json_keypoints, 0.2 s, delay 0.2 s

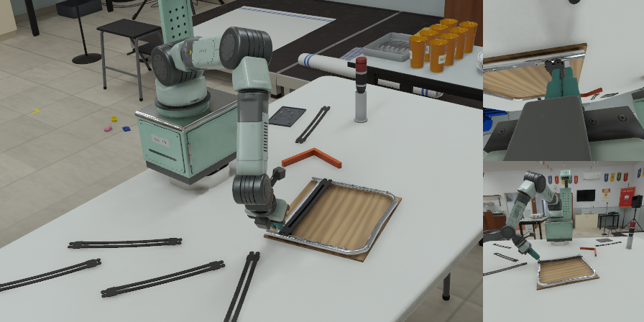R 422 -128 55, -18 57 -80, -96 -30 1, 6. Camera 1361 -1194 1006, -62 63 -47, 74 67 -8
{"arm": {"points": [443.8, -196.7, 151.0, 434.3, -124.6, 54.7, 409.4, -132.3, 54.9]}}

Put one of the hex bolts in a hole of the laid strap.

{"arm": {"points": [445.9, -218.4, 140.0, 440.8, -146.6, 43.3, 417.9, -152.0, 43.4]}}
